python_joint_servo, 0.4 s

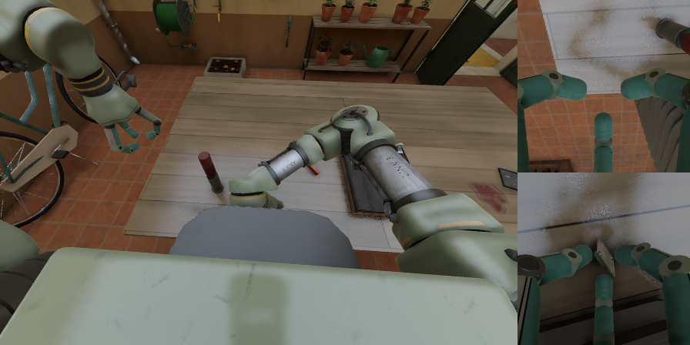R joints 78 0 -112 122 -148 116 32, 289 -17 794, 12 -26 -96, -58 -80 14, 26, tips 0 -21 146, 18 10 146, -18 11 146. L joints 125 66 -116 120 -109 107 -46, 392 343 1022, 0 -1 -100, 46 -89 0, 34, tips 0 25 133, 21 -13 132, -22 -13 132. Torso joints 350. Base. Camera 94 7 1370, 53 4 -85, 7 -100 0
right.servo_j([1.365, 0.008, -1.950, 2.135, -2.578, 2.030, 0.563])
right.gripper.move(0.026)
right.move_thumb(0.000, -0.021, 0.146)
right.move_index(0.018, 0.010, 0.146)
right.move_middle(-0.018, 0.011, 0.146)
left.servo_j([2.175, 1.153, -2.030, 2.102, -1.910, 1.864, -0.795])
left.gripper.move(0.034)
left.move_thumb(0.000, 0.025, 0.133)
left.move_index(0.021, -0.013, 0.132)
left.move_middle(-0.022, -0.013, 0.132)
torso.move(0.350)
base.move(0.000, 0.000, 0.000)

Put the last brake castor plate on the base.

right.servo_j([1.371, 0.010, -1.959, 2.135, -2.569, 2.009, 0.575])
right.gripper.move(0.022)
right.move_thumb(0.000, -0.017, 0.146)
right.move_index(0.015, 0.008, 0.146)
right.move_middle(-0.015, 0.009, 0.146)
left.servo_j([2.181, 1.152, -2.029, 2.099, -1.907, 1.871, -0.799])
torso.move(0.347)
